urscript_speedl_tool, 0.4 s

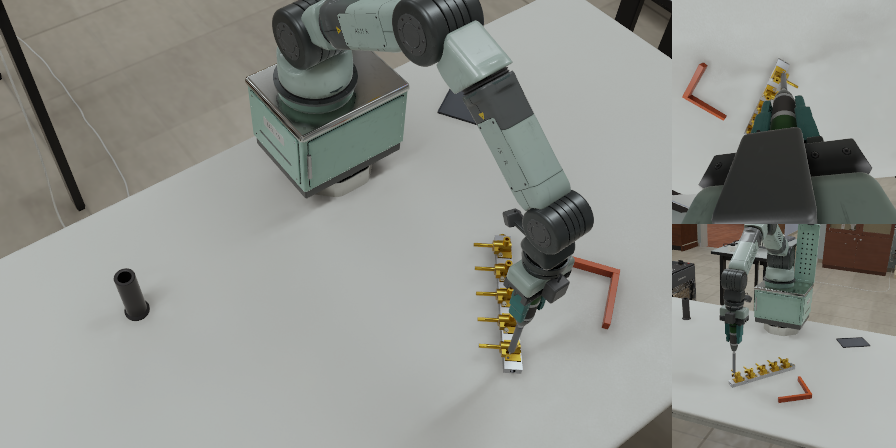R 307 1079 669, 0 100 0, -82 0 -57, 32. Camera 1276, 0 79 61, 100 0 0

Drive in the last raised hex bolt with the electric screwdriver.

speedl(in_tool([0.000, 0.001, 0.031, 0.00, 0.00, 0.00]), a=5)
rq_move(195)
